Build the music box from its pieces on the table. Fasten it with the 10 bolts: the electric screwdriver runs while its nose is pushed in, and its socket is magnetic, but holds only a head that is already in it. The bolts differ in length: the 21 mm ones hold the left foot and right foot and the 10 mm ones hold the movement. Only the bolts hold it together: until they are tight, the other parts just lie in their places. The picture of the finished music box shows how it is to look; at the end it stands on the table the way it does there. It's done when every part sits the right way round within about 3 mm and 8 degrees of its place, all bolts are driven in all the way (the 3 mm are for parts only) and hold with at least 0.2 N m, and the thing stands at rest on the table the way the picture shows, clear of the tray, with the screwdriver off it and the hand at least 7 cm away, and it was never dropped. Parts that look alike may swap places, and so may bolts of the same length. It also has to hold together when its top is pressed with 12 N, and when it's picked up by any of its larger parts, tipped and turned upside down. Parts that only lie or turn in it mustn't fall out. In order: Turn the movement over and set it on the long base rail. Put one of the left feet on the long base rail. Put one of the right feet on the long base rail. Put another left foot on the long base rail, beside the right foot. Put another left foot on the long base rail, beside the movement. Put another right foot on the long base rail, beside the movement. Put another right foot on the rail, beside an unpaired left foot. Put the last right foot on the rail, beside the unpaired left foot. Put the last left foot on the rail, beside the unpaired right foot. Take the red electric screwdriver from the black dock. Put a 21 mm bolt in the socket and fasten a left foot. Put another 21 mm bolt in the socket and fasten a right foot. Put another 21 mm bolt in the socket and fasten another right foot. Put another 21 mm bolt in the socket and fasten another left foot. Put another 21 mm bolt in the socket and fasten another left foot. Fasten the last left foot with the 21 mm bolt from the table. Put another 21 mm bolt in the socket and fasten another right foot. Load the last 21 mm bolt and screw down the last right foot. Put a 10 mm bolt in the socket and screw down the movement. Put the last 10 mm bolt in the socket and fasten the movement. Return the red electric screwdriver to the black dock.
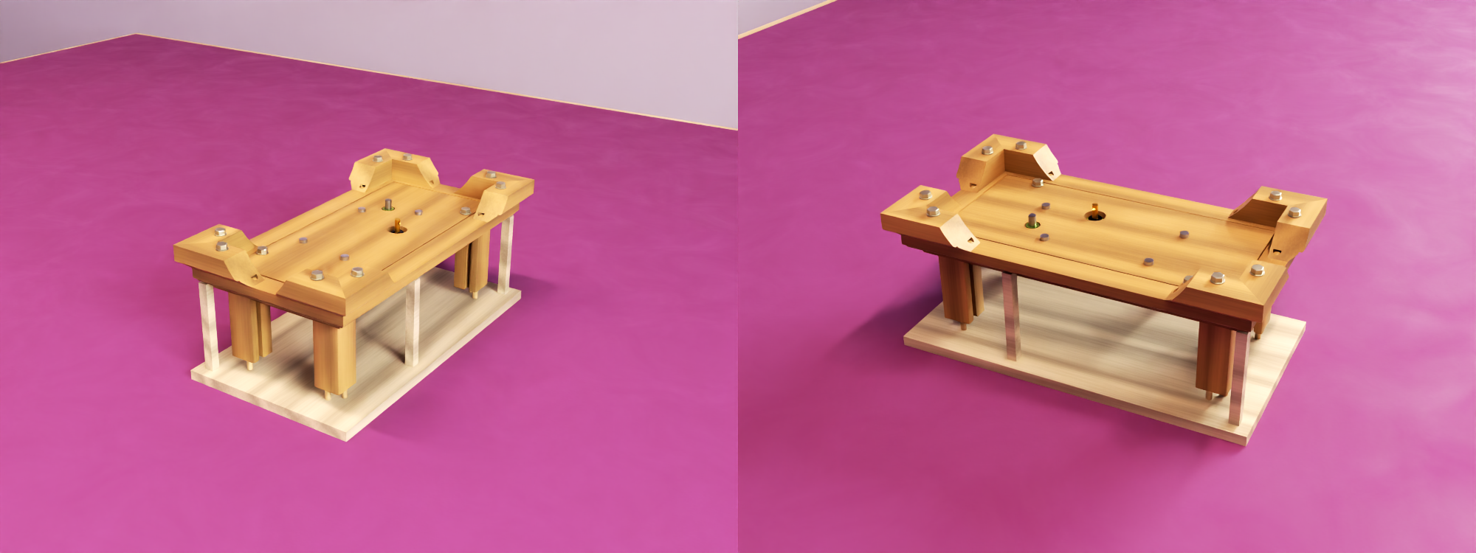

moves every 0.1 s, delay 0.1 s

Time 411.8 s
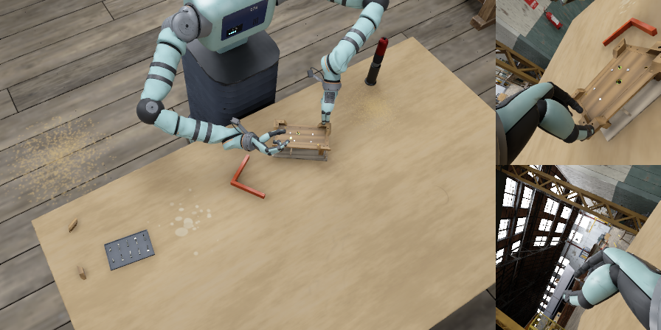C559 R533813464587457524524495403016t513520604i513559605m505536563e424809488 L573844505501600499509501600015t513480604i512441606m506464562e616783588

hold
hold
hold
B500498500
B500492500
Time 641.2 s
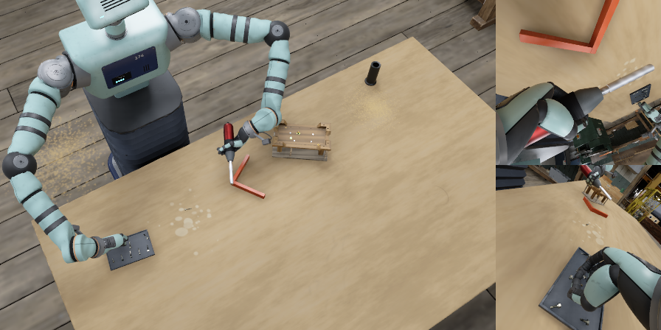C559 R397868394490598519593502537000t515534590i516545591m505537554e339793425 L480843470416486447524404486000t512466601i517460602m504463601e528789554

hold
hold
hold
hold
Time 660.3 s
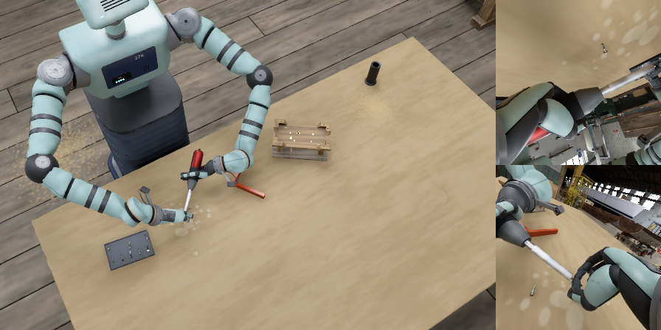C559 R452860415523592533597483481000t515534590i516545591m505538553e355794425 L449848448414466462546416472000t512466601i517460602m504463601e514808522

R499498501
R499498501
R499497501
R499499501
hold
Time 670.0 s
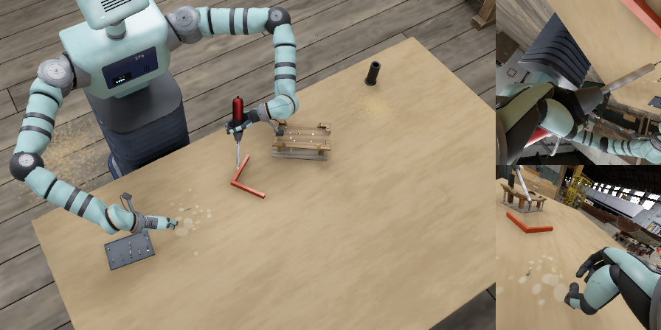C559 R439855407522592533597483481005t515527590i515552592m505537562e345792424 L490819475427504432559454434000t512466601i517460602m504463601e528774556

L535476511518495501500
L534479510519495500500
L533481508518495500500
L531486506518495501500t503479491
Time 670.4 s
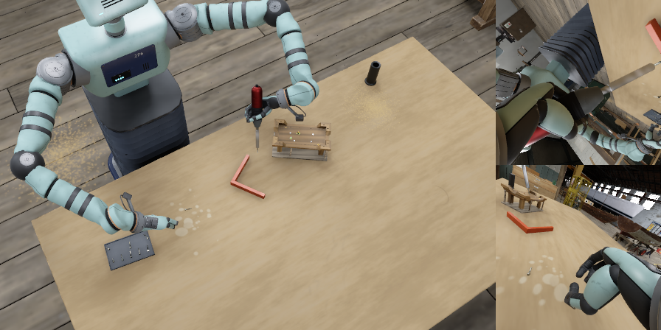C559 R439855407522592533597483481005t515527590i515552592m505537562e346791425 L506810480432522430564473428000t512466601i517460602m504463601e527769558

L527491506518495501500
L523495505518495500500t503478490i499518490m500503498
L516502504515496500500
L508510502512497500500
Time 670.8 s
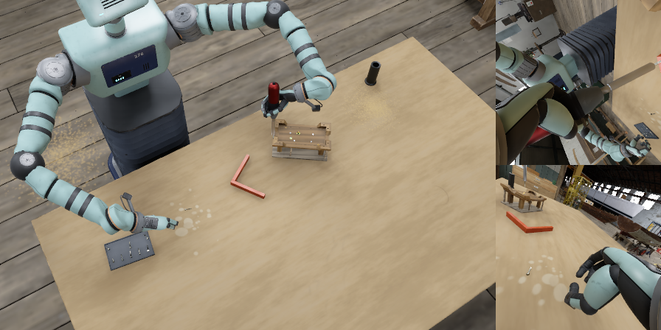C559 R439855407522592533597483481005t515527590i515552592m505537562e346791425 L519808482437539433570493429000t512466602i517460602m504463601e527768555

L503514501507498500500
L500513501
L498507501
hold
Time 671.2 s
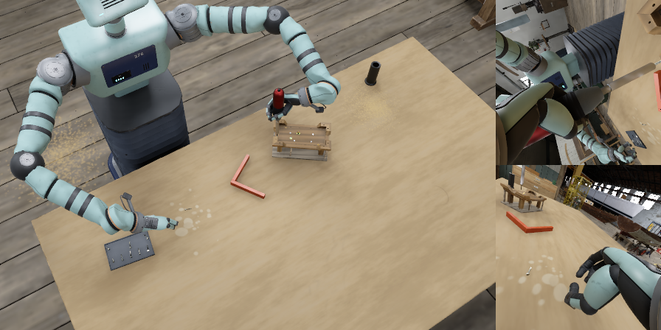C559 R439855407522592533597483481005t515527590i515552592m505537562e346791425 L522814483438546436572501431000t512466602i517460602m503464601e527771551

L498497501
hold
L498497501501500499500
hold
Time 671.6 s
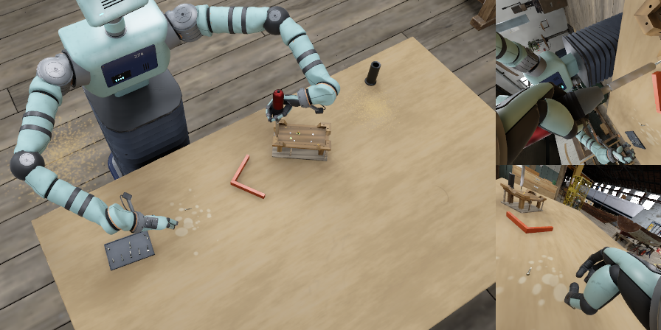C559 R439855407522592533597483481005t515527590i515552592m505537562e346791425 L522815483438546436572501431000t512466602i517460602m503464601e527771551

hold
hold
hold
hold
hold
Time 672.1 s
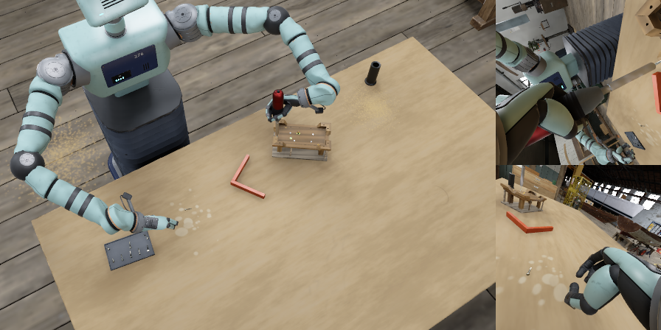C559 R439855407522592533597483481005t515527590i515552592m505537562e346791425 L522815483438546436572501431000t512466602i517460602m503464601e527771551

hold
hold
Lt504478490
hold
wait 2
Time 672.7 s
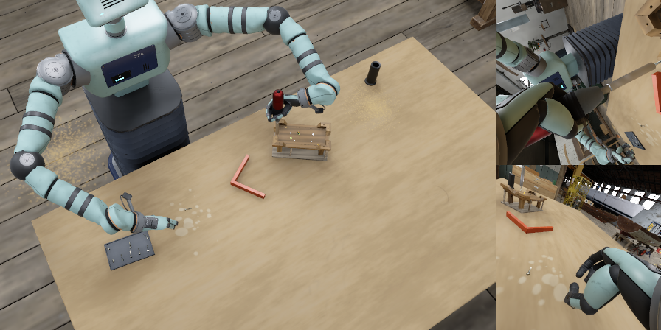C559 R439855407522592533597483481005t515527590i515552592m505537562e346791425 L522815483438546436572501431000t512466602i517460602m503464601e527771551

hold
hold
hold
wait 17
L498498500
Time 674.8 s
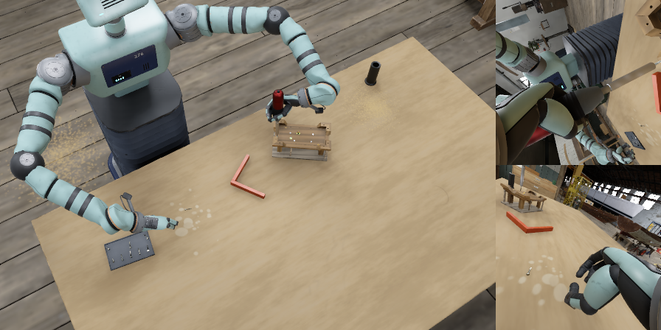C559 R439855407522592533597483481005t515527590i515552592m505537562e346791425 L522815483438546436572501431000t512466602i517460602m503464601e527771551

L497499499
L496499498
L496498498
L497498499
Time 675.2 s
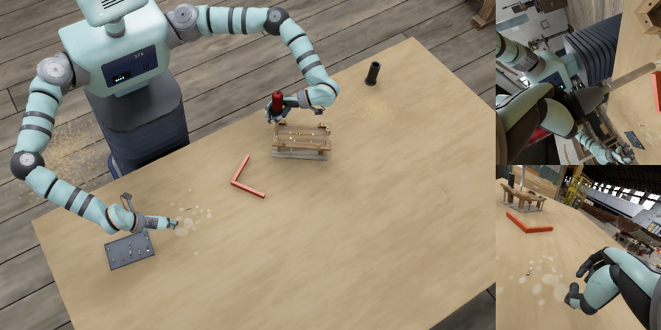C559 R439855407522592533597483481005t515527590i515552592m505537562e346791425 L521816482438546436572501431000t512466602i517460602m503464601e527772551

hold
hold
hold
hold
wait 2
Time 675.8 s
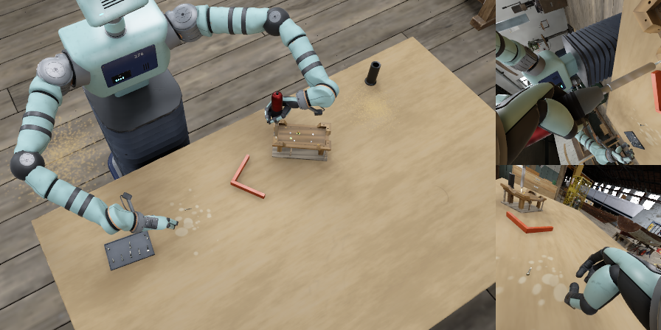C559 R439855407522592533597483481005t515527590i515552592m505537562e346791425 L521816482438546436572501431000t512466602i517460602m503464601e527772551

hold
hold
hold
hold
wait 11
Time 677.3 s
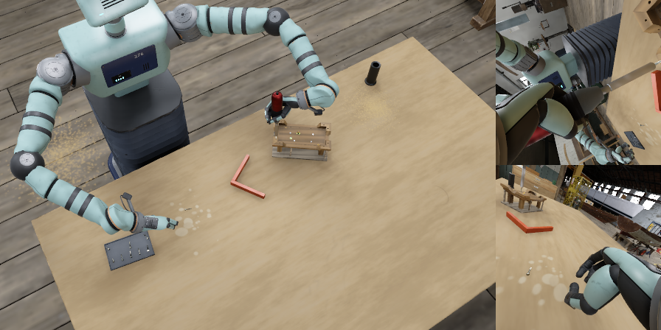C559 R439855407522592533597483481005t515527590i515552592m505537562e346791425 L521816482438546436572501431000t512466602i517460602m503464601e527772551

hold
hold
Li499517490
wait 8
Lt504477489
hold
hold
hold
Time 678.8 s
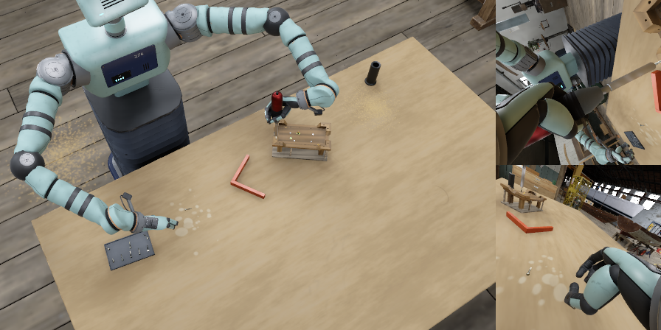C559 R439855407522592533597483481005t515527590i515552592m505537562e346791425 L521816482438546436572501431000t512466602i517460602m503464601e527772551

hold
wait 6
L498498501
L498499501
hold
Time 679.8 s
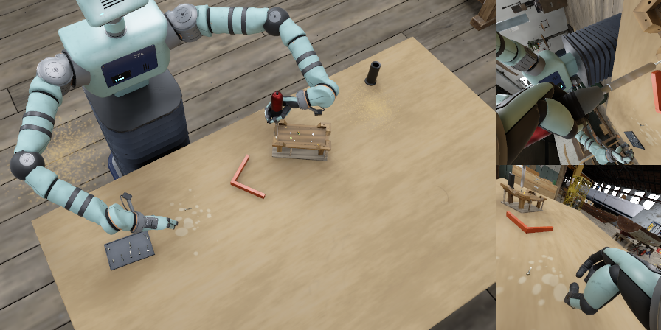C559 R439855407522592533597483481005t515527590i515552592m505537562e346791425 L521816482438546436572501431000t512466602i517460602m503464601e527772551

L499499501
L499499501
L498499501
L498499501
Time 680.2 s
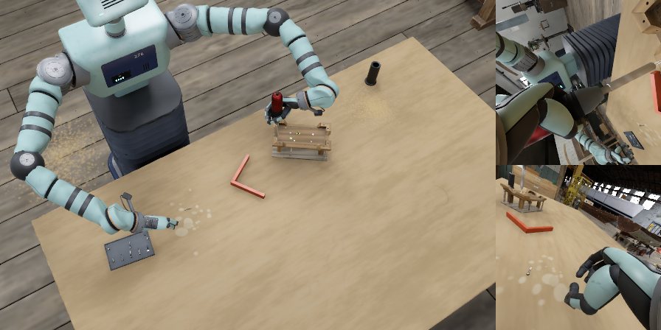C559 R439855407522592533597483481005t515527590i515552592m505537562e346791425 L521817482438546436572501431000t512466602i517460602m503464601e527772550

L498500501
L498501501
L499497501
hold
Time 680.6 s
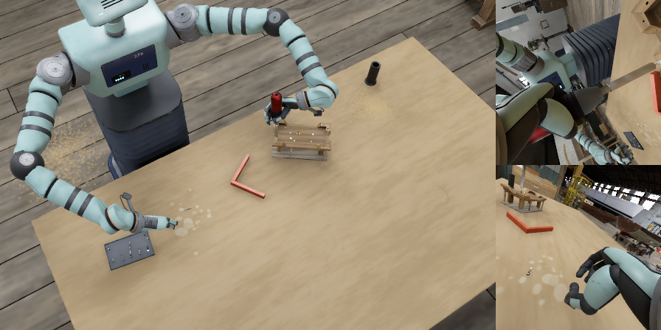C559 R439855407523592533597483481005t515527590i515552592m505537562e346791425 L521817482438547436572501431000t512466601i517461602m503464601e527772550

hold
hold
hold
hold
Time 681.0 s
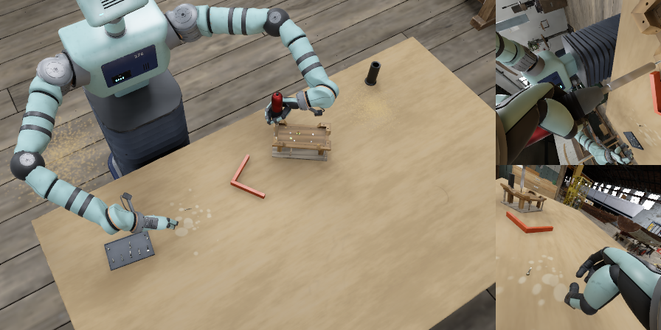C559 R439855407522592533597483481005t515527590i515552592m505537562e346791425 L521817482438547437572501431000t512466601i517460602m503464601e527772550

L498497501
L498495501
L498493501
hold
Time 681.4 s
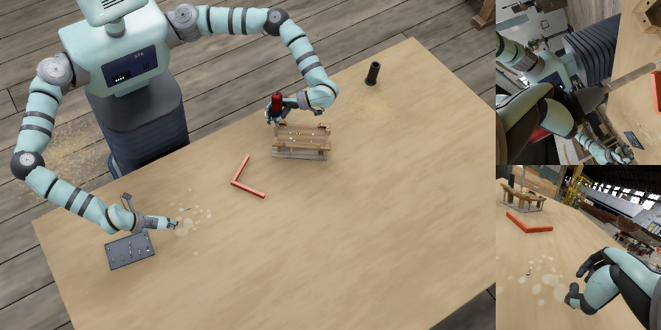C559 R440855407522592533597483481005t515527590i515552592m505537562e346791425 L521816482438546436572501431000t512466601i517460602m503464601e527772551

hold
hold
hold
hold
Lt505477489
hold
hold
hold
hold
Li499516491
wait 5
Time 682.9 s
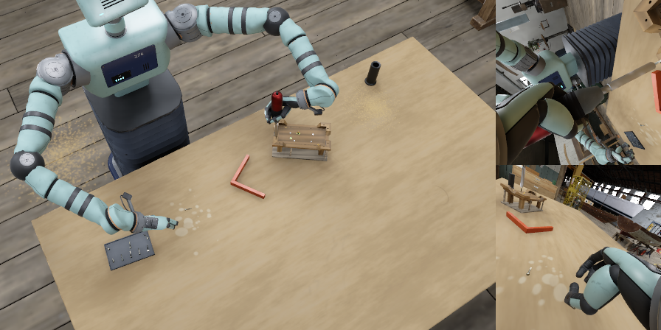C559 R439855407522592533597483481005t515527590i515552592m505537562e346791425 L521816482438546436572501431000t512466602i517460602m503464601e527772551

hold
hold
hold
hold
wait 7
